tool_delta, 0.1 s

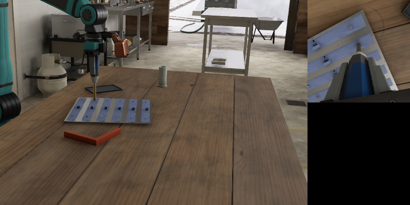R -229 366 1652, 0 100 0, 23 0 97, 31. Base. Camera 502, 1 29 96, 100 -3 0

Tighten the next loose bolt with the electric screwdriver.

R500500501499500500469 B500500500
